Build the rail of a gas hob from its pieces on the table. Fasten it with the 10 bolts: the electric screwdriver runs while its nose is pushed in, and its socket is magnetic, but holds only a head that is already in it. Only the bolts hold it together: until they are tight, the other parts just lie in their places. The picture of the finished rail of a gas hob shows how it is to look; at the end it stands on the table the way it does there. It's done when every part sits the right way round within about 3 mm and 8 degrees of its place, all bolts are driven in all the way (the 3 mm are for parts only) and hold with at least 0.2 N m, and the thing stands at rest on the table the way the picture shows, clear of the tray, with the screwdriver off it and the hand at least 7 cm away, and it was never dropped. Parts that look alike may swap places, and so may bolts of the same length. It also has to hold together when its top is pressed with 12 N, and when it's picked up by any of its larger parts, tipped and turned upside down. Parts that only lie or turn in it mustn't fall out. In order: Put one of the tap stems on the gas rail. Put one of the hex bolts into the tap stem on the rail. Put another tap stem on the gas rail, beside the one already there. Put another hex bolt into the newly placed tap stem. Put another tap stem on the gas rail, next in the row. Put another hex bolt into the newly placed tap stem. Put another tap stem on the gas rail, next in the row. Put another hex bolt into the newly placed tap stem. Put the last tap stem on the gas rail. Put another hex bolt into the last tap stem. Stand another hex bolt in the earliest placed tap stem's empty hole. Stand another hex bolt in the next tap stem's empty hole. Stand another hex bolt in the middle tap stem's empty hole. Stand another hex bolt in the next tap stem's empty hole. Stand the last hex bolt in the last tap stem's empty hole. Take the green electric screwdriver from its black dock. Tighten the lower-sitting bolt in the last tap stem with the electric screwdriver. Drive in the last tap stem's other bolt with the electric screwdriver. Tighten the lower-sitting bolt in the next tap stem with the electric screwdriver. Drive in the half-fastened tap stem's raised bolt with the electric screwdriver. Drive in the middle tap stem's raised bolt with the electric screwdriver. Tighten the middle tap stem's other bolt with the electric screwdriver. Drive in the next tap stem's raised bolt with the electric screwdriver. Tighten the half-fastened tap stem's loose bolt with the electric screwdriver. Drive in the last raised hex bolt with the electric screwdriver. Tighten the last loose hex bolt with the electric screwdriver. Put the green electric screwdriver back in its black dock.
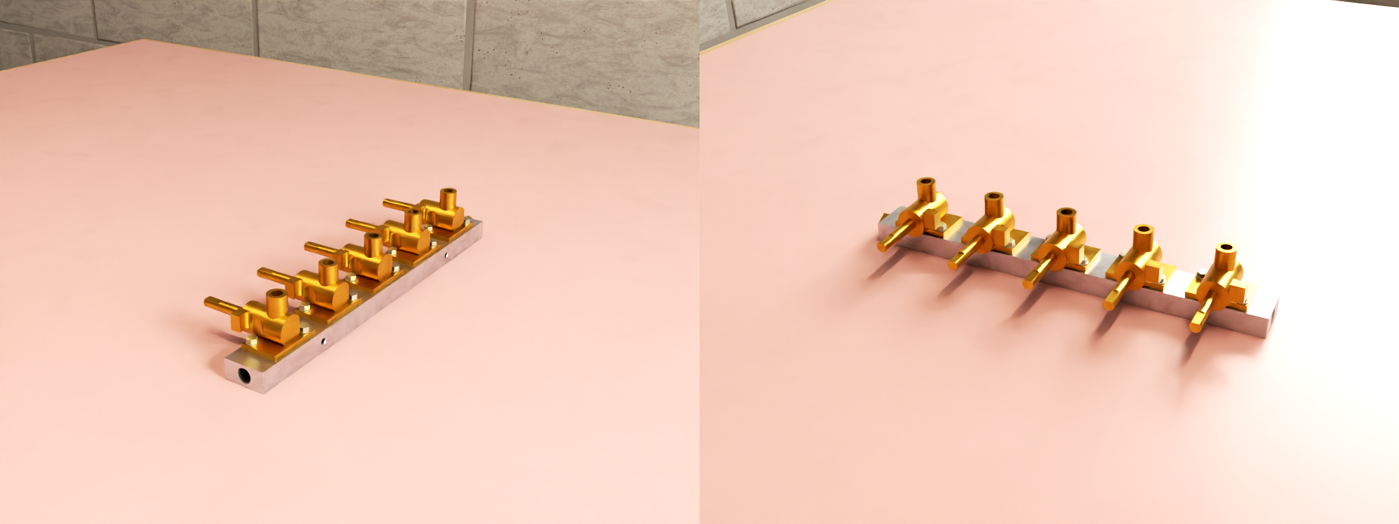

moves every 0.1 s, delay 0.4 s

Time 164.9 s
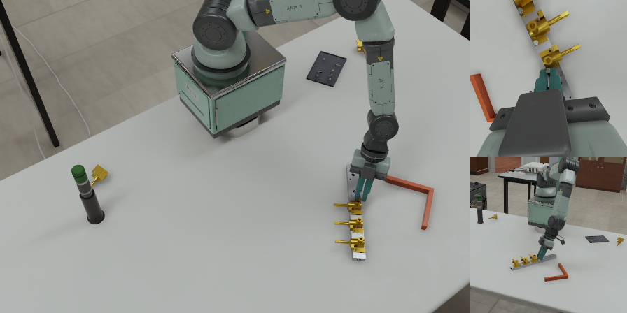C551 R588809459488593464405500533009e572683514

R500502500
R500502500
hold
hold
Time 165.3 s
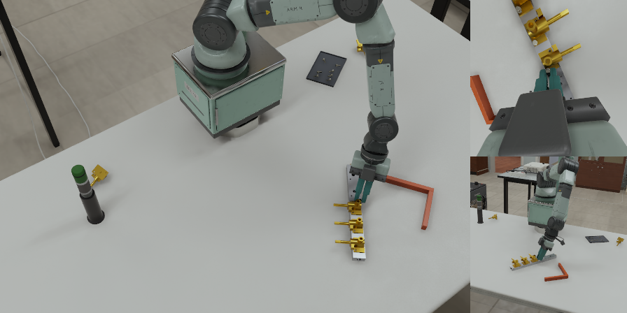C551 R588810459488593465406500533009e573684513

hold
hold
hold
hold
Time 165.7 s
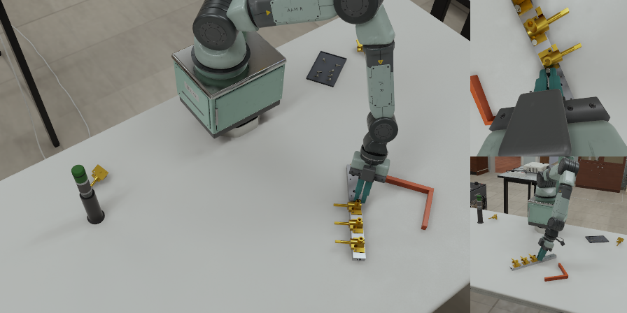C551 R588810459488593465406500533009e573685514

hold
R500501500500500500514
R500501500500500500504
R500499500
R501496501
R501493503e496493499
R502489504
R501487504500500500526
R501488505
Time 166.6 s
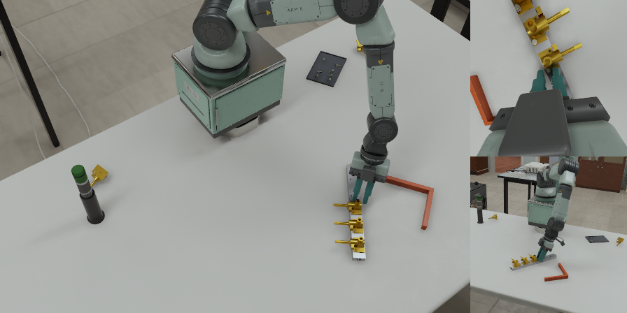C551 R588810459488593465406500533012e573685514

R501491504
R501495502
R500498500
hold
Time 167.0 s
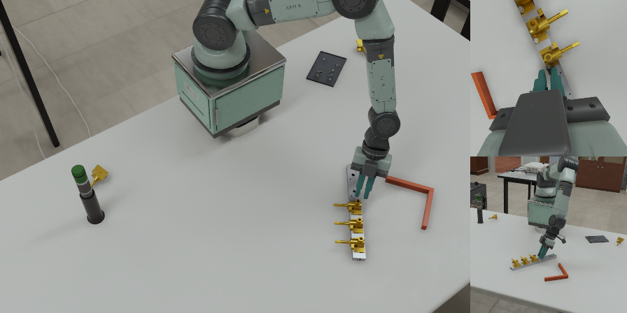C551 R588806461488593465406500533013e571681514

hold
hold
hold
hold
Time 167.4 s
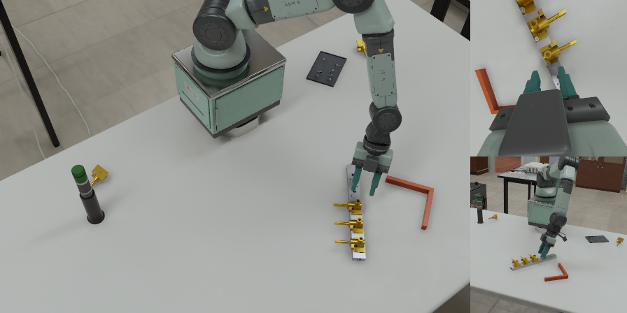C551 R588804462488593465406500533039e570679515

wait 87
R500500500500500500518
R501495501500499501500
R503487503500498503500
R508481511500496506500
R513479521500493510500
R519481531500489514500
R522484537501487517500
R524486541502487518500
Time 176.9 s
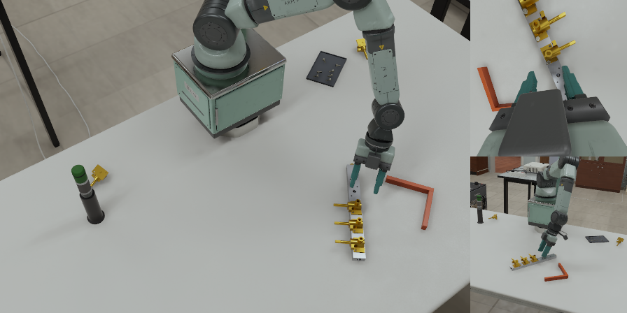C551 R589800463486592465405497531057e570677516

R524488542503487519500
R523491541504486520500
R522493542505486521500
R521495542506487520500
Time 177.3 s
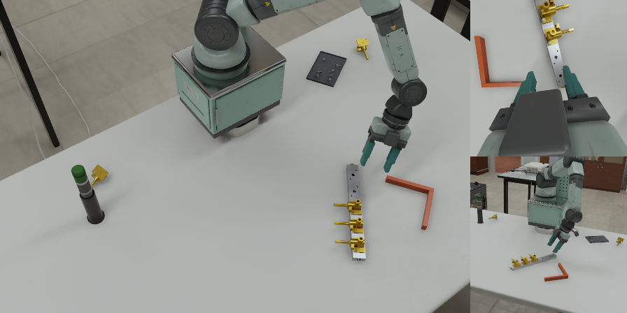C551 R597792476472588462404477515057e571675525

R519496542508487520500
R518496543510487519500
R517497544511488518500
R516498546513488518500
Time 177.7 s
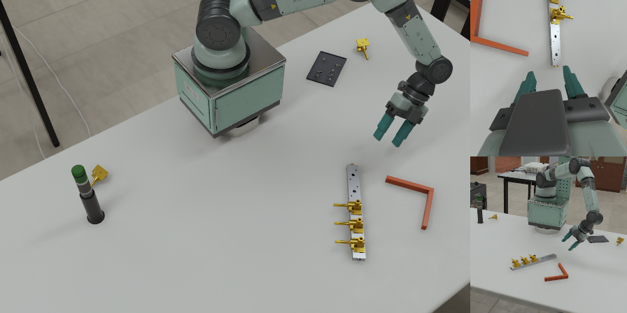C551 R607788495455580459414449493057e576683533

R514498547515488517500
R513499549517488514500
R511500549518488512500
R509502550520488510500
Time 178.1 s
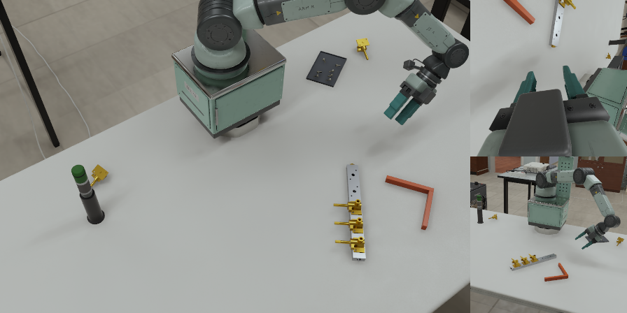C551 R615786514442571461435430470057e581696539

R507503549521489508500
R505504549522489505500
R503504549522489503500
R502504550523488501500
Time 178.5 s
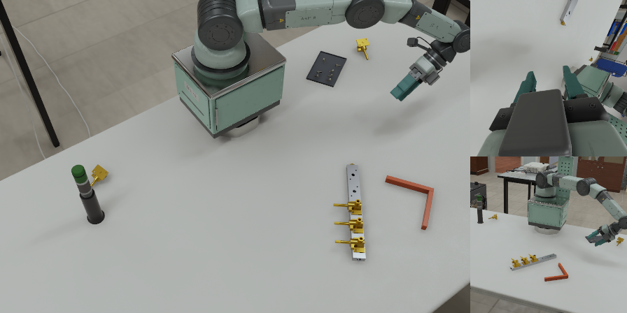C551 R620785535434568467458431442057e584712545

R500505550523488499500
R500504549523488497500
R499505550523488496500
R498506550523488494500
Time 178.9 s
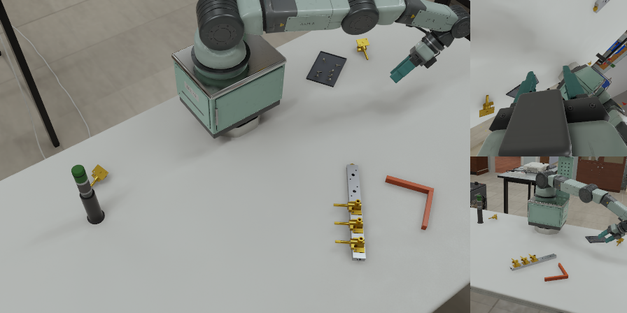C551 R622787557434572478475452416057e583724553

R497506550523488493500
R497507550522487492500
R497509551521487491500
R496511550519488490500
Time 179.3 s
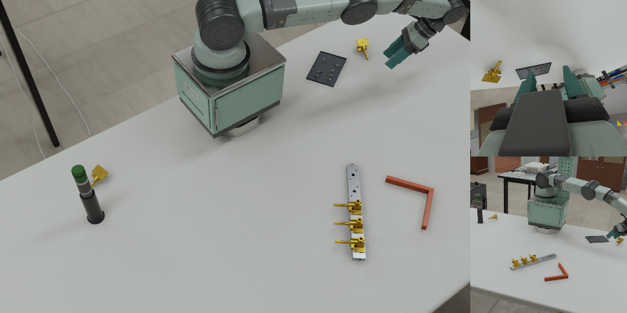C551 R621789578440580492490483402057e582719558

R494514549518488490500
R493516542516489492500
R493518532512492493500e501504500
R495516519508495495500
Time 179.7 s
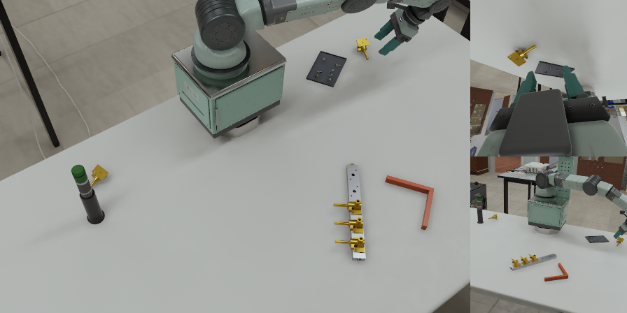C551 R619793599450586508510515402057e581712560

R497512509505497497500
R498507503503498498500
hold
hold
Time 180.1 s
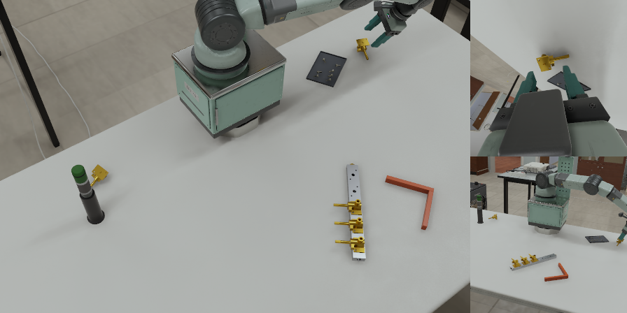C551 R616799616458588519527533409057e581712563

hold
hold
hold
hold
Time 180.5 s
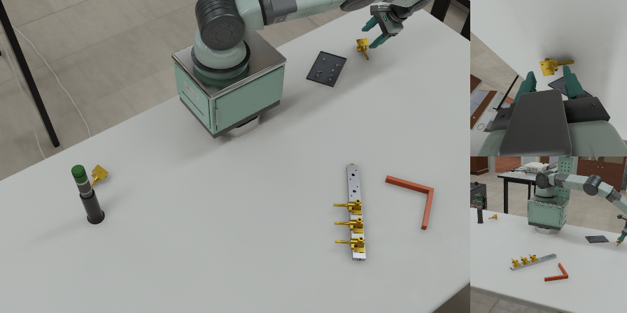C551 R616802617459589522530535411057e581712562

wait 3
R500500500500500500494
R499504500500501500500
R498509501
R496513501500501500500
R495512502
R495510502
R496508502
R498505501
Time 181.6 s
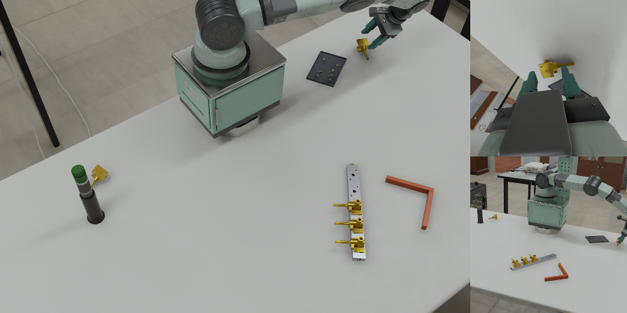C551 R615804617459589522529535411051e581713562

R499503501
hold
hold
R500500500500500500460
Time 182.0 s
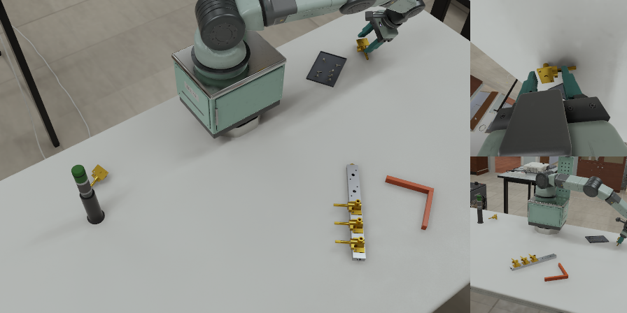C551 R613808618459589522528535411051e581715562

R500500500500500500460
R499500500500500500460
R500500500500500500460
R500500499500500500490
R500500499500500500490
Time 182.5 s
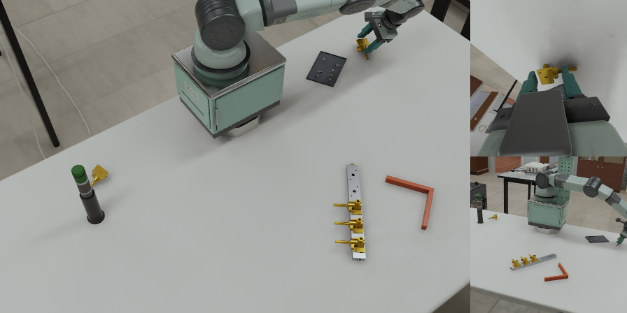C551 R613809618459589522528535411051e581715562

R500500499499500500490
hold
R500500500
hold
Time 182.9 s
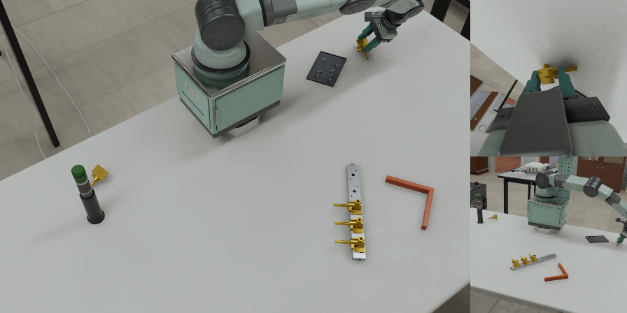C551 R613809618460589522528536411038e581715562

hold
hold
hold
hold
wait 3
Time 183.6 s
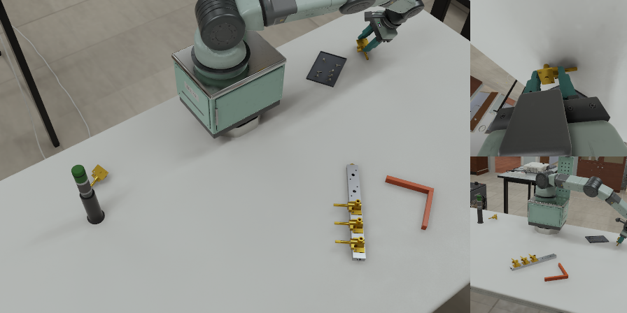C551 R613809618460589522528535411038e581715562

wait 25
R500497500
R500489500
R500481496497503501500
R498477488491510503500
R496479480485515505500
R496484474481518506500
R495489471479520505500
R494493469479521504500
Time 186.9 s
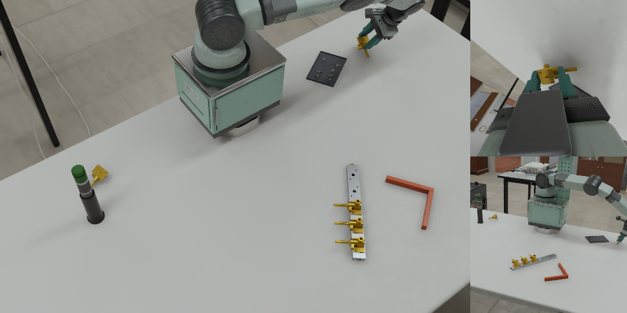C551 R613805618460589521527533410038e581712562

R494496470478521503500
R494497472478521502500
R494498474478521501500
R494498474477521500500
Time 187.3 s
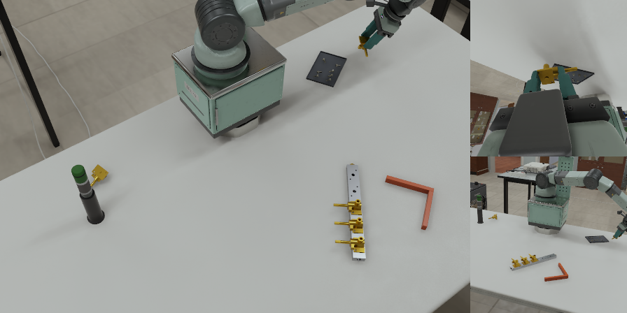C551 R611798607457590508500509400038e579702562

R494498475477520499500
R493498475477520498500
R492499476477520497500
R492499475477520496500
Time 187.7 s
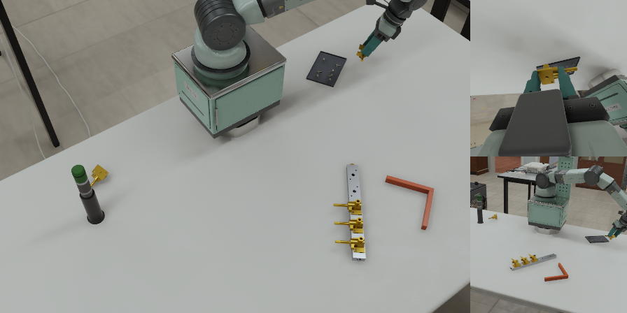C551 R609797595455589493469477408038e578698565

R492499475477519495500
R491500475476519494500
R490502476476519493500
R490503476477518492500
